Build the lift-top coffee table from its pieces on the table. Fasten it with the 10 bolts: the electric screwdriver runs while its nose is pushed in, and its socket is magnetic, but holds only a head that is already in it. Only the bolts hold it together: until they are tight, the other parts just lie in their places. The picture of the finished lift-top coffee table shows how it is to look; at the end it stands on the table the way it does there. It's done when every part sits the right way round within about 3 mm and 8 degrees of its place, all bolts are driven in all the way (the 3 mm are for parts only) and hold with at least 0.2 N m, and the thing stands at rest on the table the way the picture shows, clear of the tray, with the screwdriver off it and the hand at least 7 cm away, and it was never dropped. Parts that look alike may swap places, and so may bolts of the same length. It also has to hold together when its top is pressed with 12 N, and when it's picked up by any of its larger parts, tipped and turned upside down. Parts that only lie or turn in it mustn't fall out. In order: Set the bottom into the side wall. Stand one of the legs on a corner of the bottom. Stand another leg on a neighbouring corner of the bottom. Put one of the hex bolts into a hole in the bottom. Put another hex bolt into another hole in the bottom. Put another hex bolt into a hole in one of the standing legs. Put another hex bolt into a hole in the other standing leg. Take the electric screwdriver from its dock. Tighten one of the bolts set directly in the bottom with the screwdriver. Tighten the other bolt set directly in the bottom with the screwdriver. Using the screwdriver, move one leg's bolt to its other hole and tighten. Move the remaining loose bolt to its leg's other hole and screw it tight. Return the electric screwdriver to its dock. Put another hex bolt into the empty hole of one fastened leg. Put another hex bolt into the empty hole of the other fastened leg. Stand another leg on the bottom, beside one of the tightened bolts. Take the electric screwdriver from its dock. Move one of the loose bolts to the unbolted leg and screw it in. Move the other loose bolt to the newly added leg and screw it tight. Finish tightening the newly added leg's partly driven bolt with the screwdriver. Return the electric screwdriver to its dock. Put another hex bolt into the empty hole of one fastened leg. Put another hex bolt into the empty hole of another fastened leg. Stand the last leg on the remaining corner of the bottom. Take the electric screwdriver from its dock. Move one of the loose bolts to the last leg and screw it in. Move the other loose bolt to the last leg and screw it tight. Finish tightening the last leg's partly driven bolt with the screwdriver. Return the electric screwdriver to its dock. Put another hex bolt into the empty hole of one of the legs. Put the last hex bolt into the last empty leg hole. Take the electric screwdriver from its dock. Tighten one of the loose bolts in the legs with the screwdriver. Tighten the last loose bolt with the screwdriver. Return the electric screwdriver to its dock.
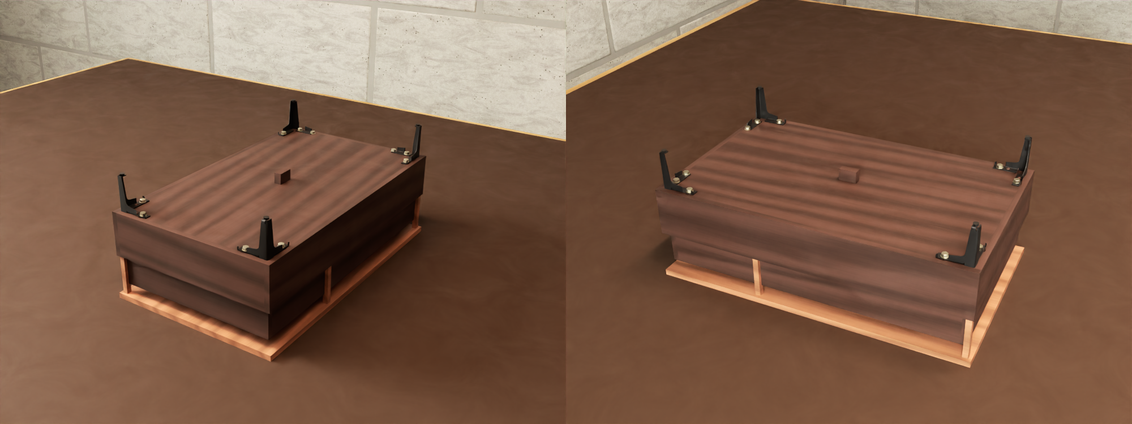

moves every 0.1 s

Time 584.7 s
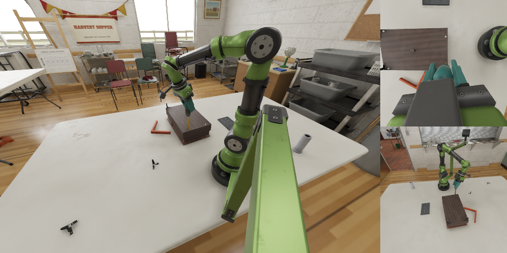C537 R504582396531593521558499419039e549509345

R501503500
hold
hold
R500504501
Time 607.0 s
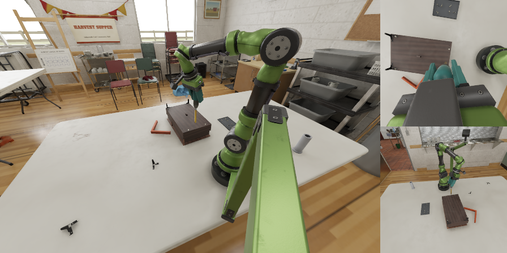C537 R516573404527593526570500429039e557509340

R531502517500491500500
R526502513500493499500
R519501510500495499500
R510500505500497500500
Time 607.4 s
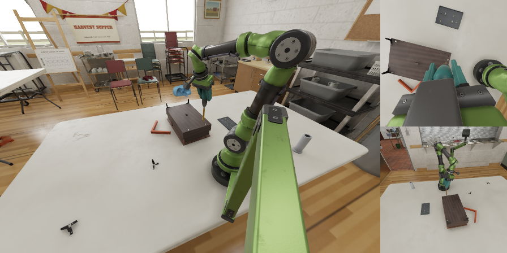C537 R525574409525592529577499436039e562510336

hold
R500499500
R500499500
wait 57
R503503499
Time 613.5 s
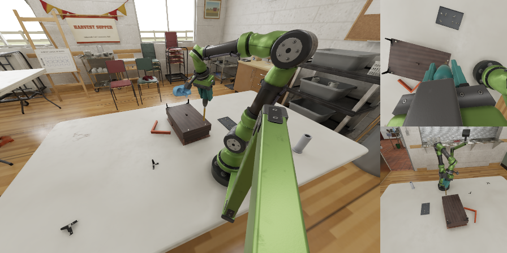C537 R526574410524593529577500436039e563510336

R507507499
R508509499
R505510499
R502507499
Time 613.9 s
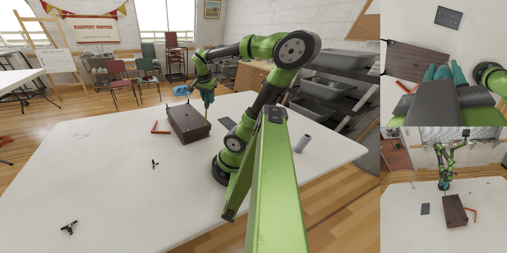C537 R529578409524593529577500436039e564511335

hold
R500500500
hold
hold
R500499500
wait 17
R500501500
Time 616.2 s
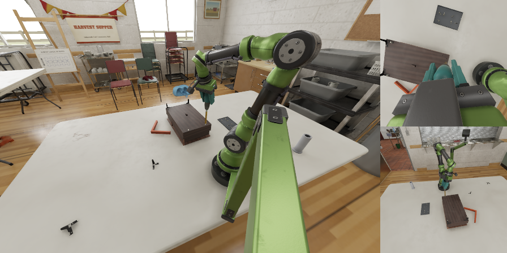C537 R529579409524593529577500436039e564511335

R500503500
R500504500
R500503500
R500503500
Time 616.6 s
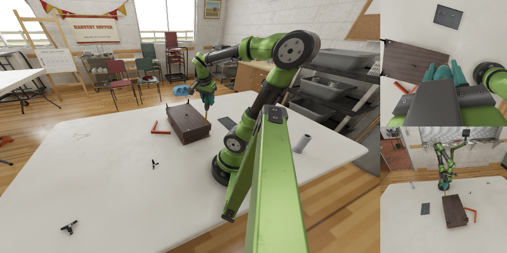C537 R529580409524593529577499436039e564511335

R500503500
hold
R500503500
hold
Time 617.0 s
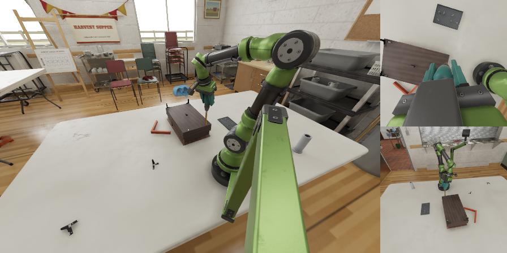C537 R529581409525593529577499436039e564510335

hold
R500503500
hold
R500503500
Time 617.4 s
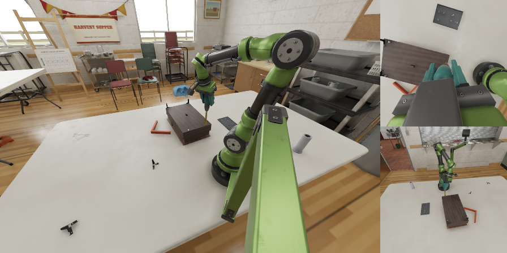C537 R529581409525593529577499436039e563510335

R500503500
hold
hold
R500504500
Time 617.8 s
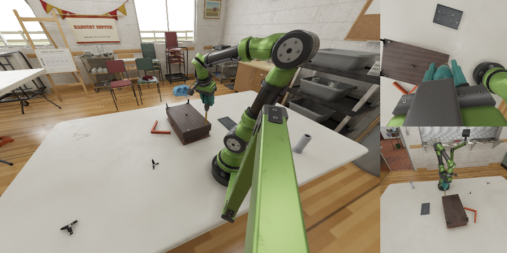C537 R529581409525593529577499436039e563510335

hold
R500503500
hold
hold
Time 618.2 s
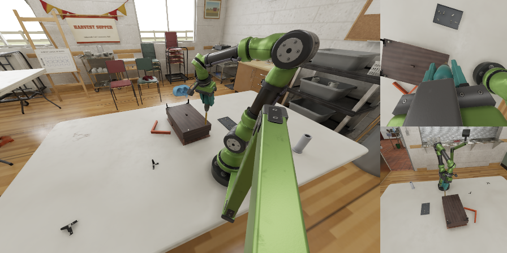C537 R529581409525593529577499437039e563510335

hold
hold
R500503500
hold
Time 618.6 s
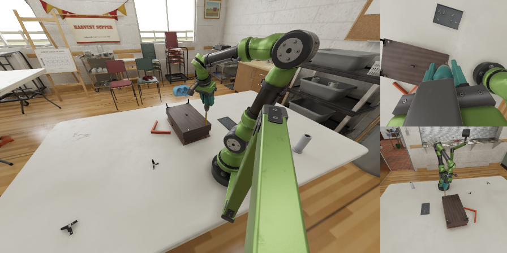C537 R529581409525593529577499437039e563510335

R500504500
hold
hold
R500502500
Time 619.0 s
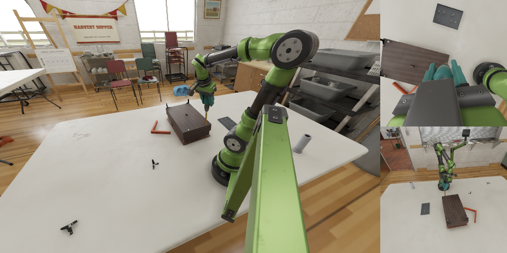C537 R529582409525593529577499437039e563510335

hold
R500503500
hold
hold
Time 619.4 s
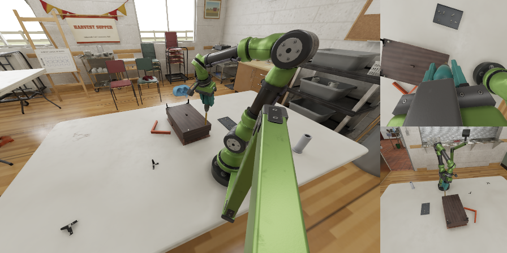C537 R529582409525593528577499437039e563510335

R500503500
hold
hold
R500503500
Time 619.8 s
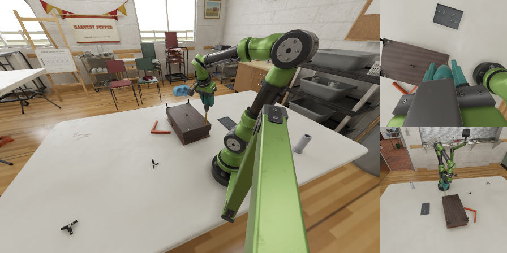C537 R529582409525593528577499437039e563510335

hold
hold
R500503500
hold
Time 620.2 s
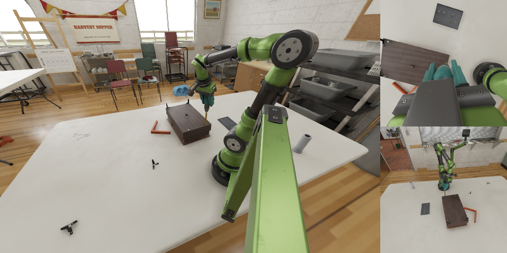C537 R529582409525593528577499437039e563510335

hold
R500503500
hold
hold
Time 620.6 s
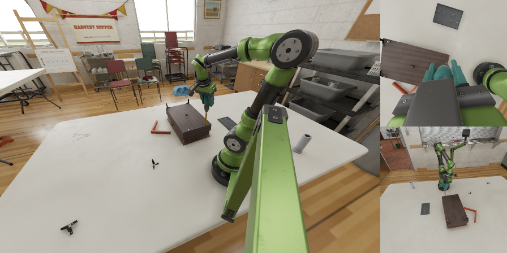C537 R529582409525593528577499437039e563510336

R500503500
hold
hold
R500503500
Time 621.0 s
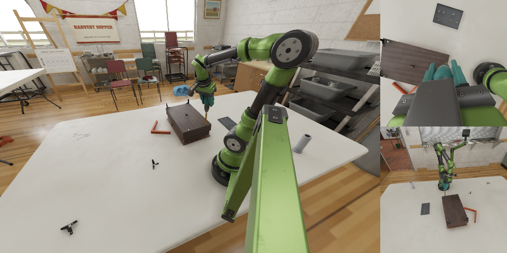C537 R529582409525593528577499437039e563510336

hold
hold
hold
hold
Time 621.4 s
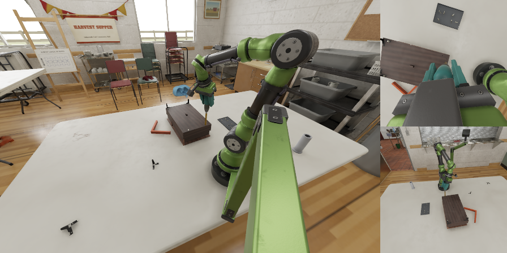C537 R529582409525593529578499437039e563510335

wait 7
R500503500
hold
hold
hold
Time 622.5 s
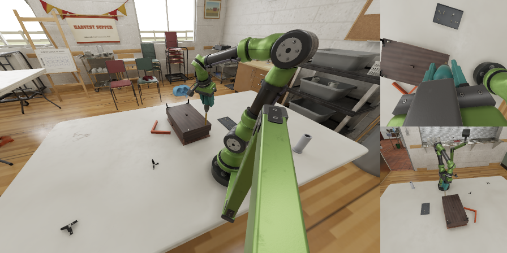C537 R529582409525593529577499437039e563510336

hold
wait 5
Re488500489
hold
hold
